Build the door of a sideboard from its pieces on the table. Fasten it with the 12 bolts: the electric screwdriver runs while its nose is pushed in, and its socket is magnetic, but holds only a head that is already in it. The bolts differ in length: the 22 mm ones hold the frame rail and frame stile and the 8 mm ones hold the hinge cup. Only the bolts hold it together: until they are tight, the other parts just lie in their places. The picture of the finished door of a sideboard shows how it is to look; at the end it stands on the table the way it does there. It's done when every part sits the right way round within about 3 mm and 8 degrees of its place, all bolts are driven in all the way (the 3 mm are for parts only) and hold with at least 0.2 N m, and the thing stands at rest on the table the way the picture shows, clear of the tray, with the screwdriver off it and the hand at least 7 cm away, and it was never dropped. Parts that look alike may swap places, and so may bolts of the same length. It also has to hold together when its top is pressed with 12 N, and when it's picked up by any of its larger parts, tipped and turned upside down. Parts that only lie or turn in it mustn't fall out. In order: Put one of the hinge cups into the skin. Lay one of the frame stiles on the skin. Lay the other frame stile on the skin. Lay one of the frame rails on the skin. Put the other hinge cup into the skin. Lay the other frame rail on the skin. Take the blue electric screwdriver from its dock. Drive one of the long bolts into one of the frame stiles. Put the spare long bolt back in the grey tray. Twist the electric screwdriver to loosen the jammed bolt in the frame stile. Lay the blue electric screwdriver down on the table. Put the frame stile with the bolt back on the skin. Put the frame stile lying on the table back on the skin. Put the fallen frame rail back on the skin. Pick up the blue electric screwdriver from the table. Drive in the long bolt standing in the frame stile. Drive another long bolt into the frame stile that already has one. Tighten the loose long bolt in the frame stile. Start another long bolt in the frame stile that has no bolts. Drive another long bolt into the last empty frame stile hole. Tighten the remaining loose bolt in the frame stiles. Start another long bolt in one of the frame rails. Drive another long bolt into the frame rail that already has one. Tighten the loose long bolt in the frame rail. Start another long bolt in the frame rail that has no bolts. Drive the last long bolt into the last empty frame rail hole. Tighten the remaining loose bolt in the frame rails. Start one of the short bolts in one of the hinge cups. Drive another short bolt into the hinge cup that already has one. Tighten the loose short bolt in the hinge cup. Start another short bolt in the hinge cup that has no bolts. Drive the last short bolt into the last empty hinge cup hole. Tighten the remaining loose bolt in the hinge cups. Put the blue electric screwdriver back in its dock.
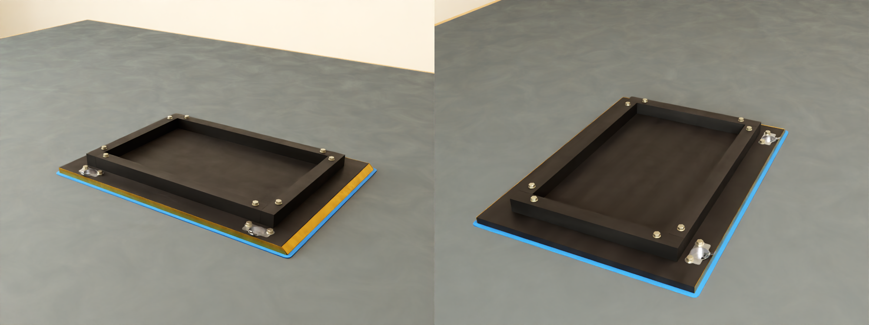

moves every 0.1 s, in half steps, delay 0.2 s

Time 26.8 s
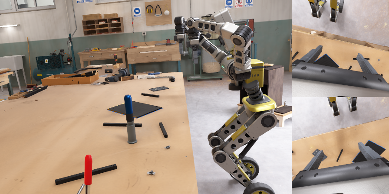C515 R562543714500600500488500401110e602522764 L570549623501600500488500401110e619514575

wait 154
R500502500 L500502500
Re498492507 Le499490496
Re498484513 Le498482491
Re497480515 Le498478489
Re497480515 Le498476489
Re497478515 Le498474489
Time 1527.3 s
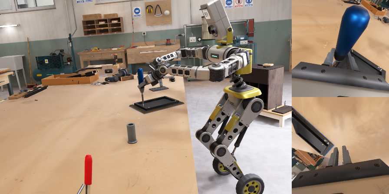C515 R525609745506583445520553582014e582553813 L487583646429552547556500583035e590560588

R515504585537564479500
R515504585538564483500e526504512
R512504585536566487500
R511508580535564491500
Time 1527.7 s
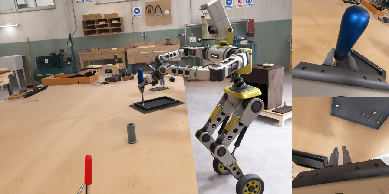C515 R528610765503596471569519570014e588552817 L487583646429552547556500583035e590560588

R512512572530558495500
R513520558524546497500
R510528539517530498500
R506530522510516499500
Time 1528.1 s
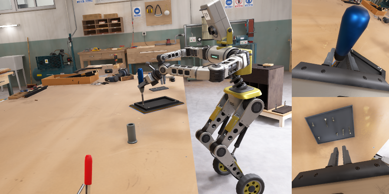C515 R531613781500600494593502535014e594552819 L487583646429552547556500583035e590561588

R502524509
R503516503
hold
hold
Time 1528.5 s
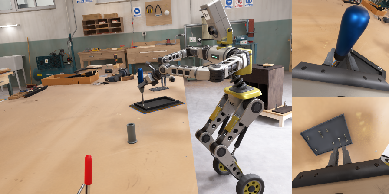C515 R532618785500600500597500525014e595553819 L487583646429552547556500583035e590561588

hold
hold
hold
hold
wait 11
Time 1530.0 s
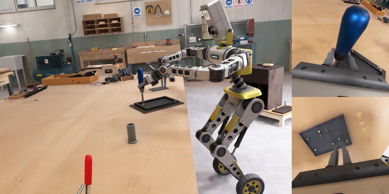C515 R532618785500600500597500526014e595553819 L487583646429552547556500583035e590561588

hold
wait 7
R500504503 L503500503
R499508508 L505500509
R497514515 L509502513
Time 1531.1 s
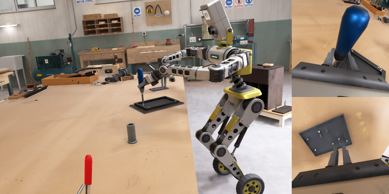C515 R532618785500600500597500526014e595553819 L487583646429552547556500583035e590561588

R497516518 L512502516
R499516514 L512502514
R498514507 L509502511
R500512503 L505504506
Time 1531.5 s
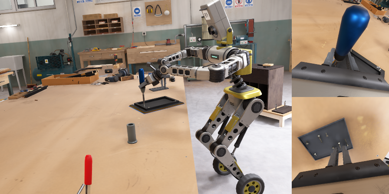C515 R531622788500600500597500526014e595553819 L489584649429552547556500583035e590561588

R500510500 L503506503
R500508500 L500506500
R500506500500500500497 L500504500
L500504500
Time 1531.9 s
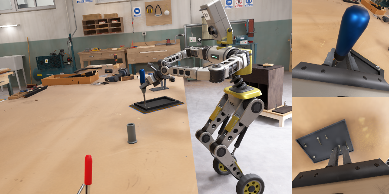C515 R531624789500600500597500526014e595553819 L490585650429552547556500583035e591562588

R502502499500500500497 L502506499
hold
R503502500500500500497 L502502499
hold
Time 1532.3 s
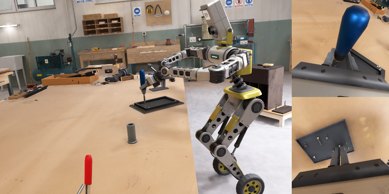C515 R531624789500600500597500526005e595553819 L490586650429552547556500583035e591562588

hold
hold
hold
R500502500499500498507
hold
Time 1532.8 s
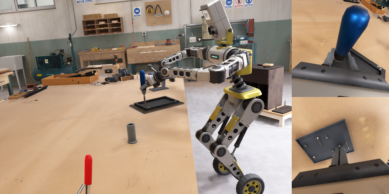C515 R531624789500600500597500526002e595553819 L490587650429552547556500583035e591563588

hold
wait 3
R501496502 L501500502
R501488502
R500474500 L501502502
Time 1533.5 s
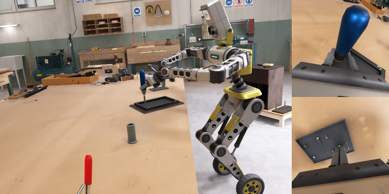C515 R531624789500600500597500526002e595553819 L490587650429552547556500583035e591563588

R500464500 L500504500
R500458500500500500507 L498506501
R499458498 L498504501
R499466498 L501502502
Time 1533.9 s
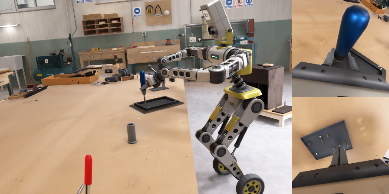C515 R531619789500600500597500526002e596553819 L490588650429552547556500583035e591563588

R500478500
L500500500
hold
hold
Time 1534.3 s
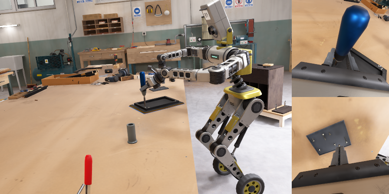C515 R531612789500600499597500526002e596552820 L490589650429552547556500583035e591563588

hold
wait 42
L503498500
hold
hold
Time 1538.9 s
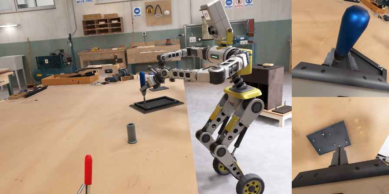C515 R531612789500600499597500526002e596552820 L489589650429553547556500583035e591564588

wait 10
R500498497
R498498489497492500500
R496500474492482499500
R492500454483466502500 L502498499
